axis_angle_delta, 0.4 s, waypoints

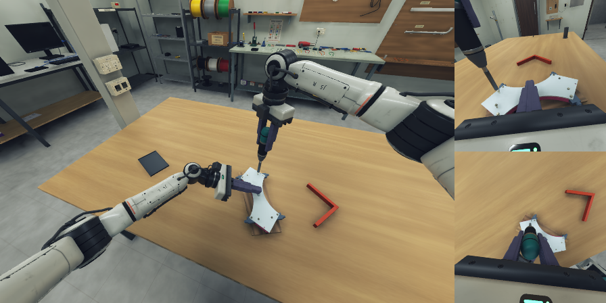R 570 -136 209, -1 -1 -100, -86 -50 1, 36. L 471 -118 60, -3 -93 -36, -100 3 0, 0. Base. Head 0 44. Camera 152 0 574, 72 0 -69, 0 -100 0

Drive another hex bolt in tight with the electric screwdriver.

right position: 0.0 0.0 0.1; rotation: 0.50 -0.83 0.24 0.7; gripper: 0.0
left position: -0.1 0.2 -0.5; rotation: 1.00 0.08 0.02 0.9
base: 0.0 0.0 0.0
